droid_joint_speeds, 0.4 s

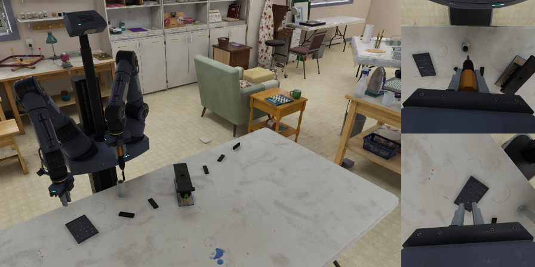R joints 4 24 -13 109 -21 43 -47, 415 -320 174, 0 0 -100, -71 70 0, 17. L joints -63 34 -26 105 -1 57 36, 345 -31 268, 0 1 -100, 8 100 0, 28. Torso joints 548. Base. Camera 1545 -437 1081, -70 52 -50, 59 81 1

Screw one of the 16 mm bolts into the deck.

[0.08, 0.40, 0.22, 0.08, -0.32, -0.39, -0.69, 0.91, 0.51, 0.11, 0.05, -0.57, -0.07, 0.35, -0.70, 1.00, 0.000, 0.000, 0.000, 0.000]
